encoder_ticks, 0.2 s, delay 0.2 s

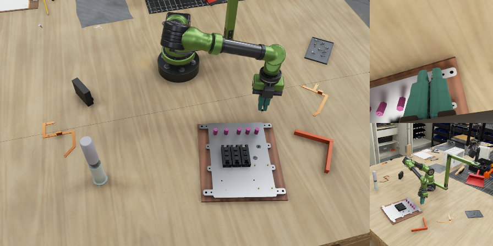R joints 21 57 82 110 -91 87 78, 337 221 84, 8 -2 -100, 34 94 0, 7. Camera 1047 -240 1033, -59 15 -79, 24 97 0
2287,2699,2982,3301,1014,3038,2936,7

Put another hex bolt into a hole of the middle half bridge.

2434,2687,2969,3308,970,2999,2771,0
